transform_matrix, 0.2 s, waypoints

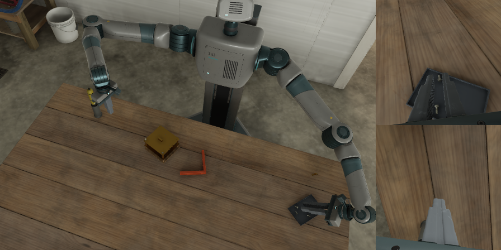R 443 -479 187, 0 0 -100, 95 -30 0, 0. L 562 554 49, -14 -72 -68, -98 19 -1, 16. Base. Camera 1240 168 1468, -54 -16 -82, -32 95 2
right matrix: 0.299 0.954 0.001 0.443 0.954 -0.299 0.001 -0.479 0.001 0.000 -1.000 0.187; gripper: 0.000
left matrix: -0.137 -0.981 -0.138 0.562 -0.663 0.195 -0.723 0.554 0.736 -0.008 -0.677 0.049; gripper: 0.016
base: 0.000 0.000 0.000

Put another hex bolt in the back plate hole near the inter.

right matrix: 0.299 0.954 0.000 0.443 0.954 -0.299 0.002 -0.479 0.002 0.000 -1.000 0.187
left matrix: -0.136 -0.981 -0.141 0.562 -0.667 0.196 -0.719 0.549 0.732 -0.004 -0.681 0.035
